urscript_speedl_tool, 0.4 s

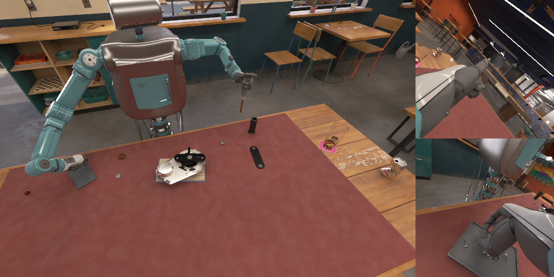R -656 829 607, -14 96 23, 71 -6 71, 0, tips 19 41 106, 20 53 108, 7 45 63. L 164 482 822, -39 -1 -92, -92 1 39, 0, tips 65 -95 79, 22 -45 78, 5 -44 76. Base. Camera 850, 0 71 70, 100 -1 0

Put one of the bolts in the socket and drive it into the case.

speedl(in_tool([0.000, 0.000, 0.000, 0.00, 0.00, 0.00]), a=5) # right
rq_move(255) # right
set_thumb([0.000, 0.000, 0.000]) # right
set_index([0.000, 0.000, 0.000]) # right
set_middle([0.000, 0.000, 0.000]) # right
speedl(in_tool([0.000, 0.000, 0.000, 0.00, 0.00, 0.00]), a=5) # left
rq_move(255) # left
set_thumb([0.000, 0.000, 0.000]) # left
set_index([0.000, 0.000, 0.000]) # left
set_middle([0.000, 0.000, 0.000]) # left
set_base([0.000, 0.000, 0.000])
